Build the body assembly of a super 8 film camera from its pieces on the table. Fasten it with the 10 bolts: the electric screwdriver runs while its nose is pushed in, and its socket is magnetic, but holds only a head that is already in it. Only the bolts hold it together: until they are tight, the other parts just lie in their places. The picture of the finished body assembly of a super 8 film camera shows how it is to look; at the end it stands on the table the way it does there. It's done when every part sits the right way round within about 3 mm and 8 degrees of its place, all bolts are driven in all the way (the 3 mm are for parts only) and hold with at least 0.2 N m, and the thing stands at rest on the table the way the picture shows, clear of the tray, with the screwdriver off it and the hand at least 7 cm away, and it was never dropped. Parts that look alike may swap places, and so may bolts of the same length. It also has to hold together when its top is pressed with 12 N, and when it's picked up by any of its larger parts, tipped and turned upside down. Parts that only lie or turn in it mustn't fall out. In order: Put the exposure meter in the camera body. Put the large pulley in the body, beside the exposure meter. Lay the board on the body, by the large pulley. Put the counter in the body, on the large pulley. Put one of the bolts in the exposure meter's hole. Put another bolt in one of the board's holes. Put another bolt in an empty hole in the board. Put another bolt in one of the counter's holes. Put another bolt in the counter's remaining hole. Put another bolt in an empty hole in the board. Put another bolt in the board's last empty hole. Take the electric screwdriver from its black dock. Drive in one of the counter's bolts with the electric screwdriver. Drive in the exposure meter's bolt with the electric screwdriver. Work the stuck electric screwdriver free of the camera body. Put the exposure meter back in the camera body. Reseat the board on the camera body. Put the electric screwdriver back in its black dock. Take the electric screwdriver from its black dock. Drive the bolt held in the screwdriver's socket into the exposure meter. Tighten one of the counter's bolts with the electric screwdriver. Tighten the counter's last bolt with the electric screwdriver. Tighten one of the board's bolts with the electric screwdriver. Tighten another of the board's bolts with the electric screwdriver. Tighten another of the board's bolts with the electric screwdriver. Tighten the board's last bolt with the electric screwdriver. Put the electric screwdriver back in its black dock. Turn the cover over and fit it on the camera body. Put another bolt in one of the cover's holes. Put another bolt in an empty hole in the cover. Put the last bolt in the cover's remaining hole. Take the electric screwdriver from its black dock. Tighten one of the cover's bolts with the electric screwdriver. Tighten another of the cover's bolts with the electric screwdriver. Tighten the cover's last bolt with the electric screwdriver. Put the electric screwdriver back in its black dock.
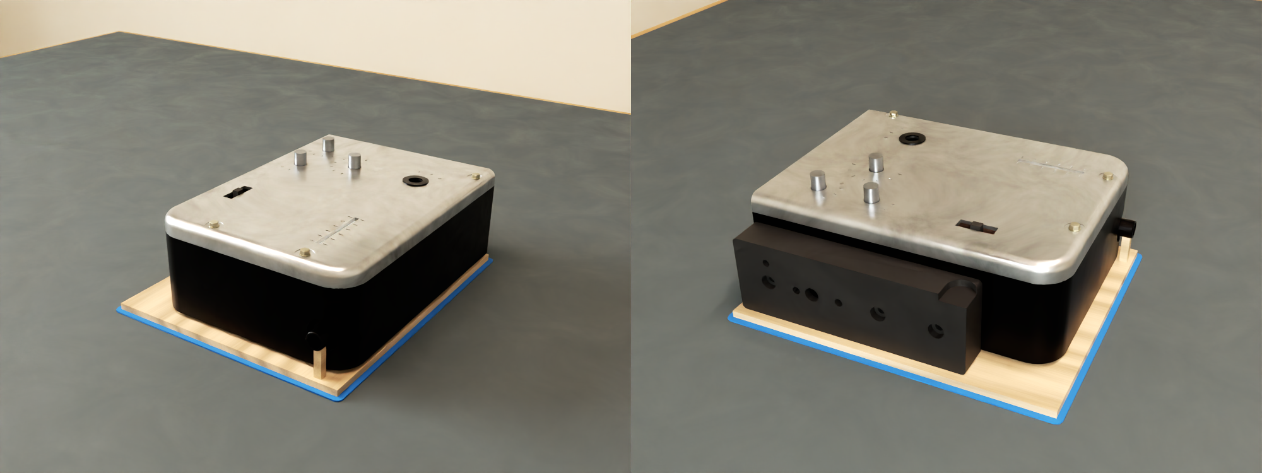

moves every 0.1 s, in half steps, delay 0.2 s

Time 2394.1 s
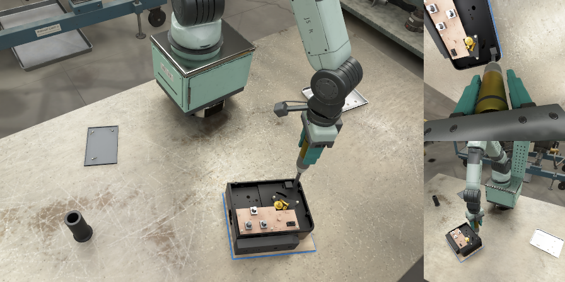C553 R570655358507600496497504600042e523539400

hold
hold
hold
hold
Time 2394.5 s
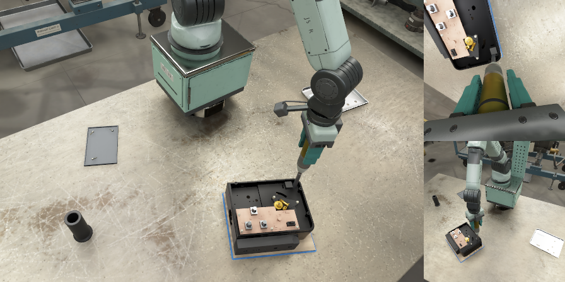C553 R570655358507600496497504600042e523539400

hold
hold
hold
hold
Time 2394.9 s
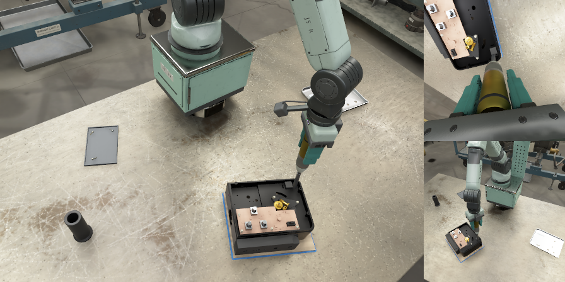C553 R570655358507600496497504600042e523539400

hold
R500500500500500500460
R500500500500500500460
R500500500500500500460
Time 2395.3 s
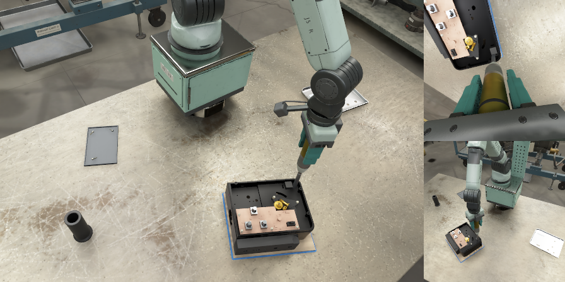C553 R570655358507600496497504600042e523539400

R499500503500500500490
R500500504503500501490
R501500502503500501490
R499498503503500501490
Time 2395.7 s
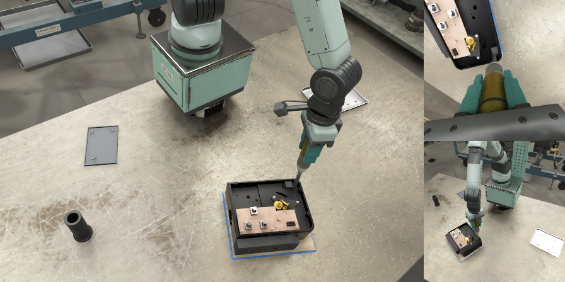C553 R570655358507600495497506600033e524539401

R499500503503500501467
R499498503
hold
hold
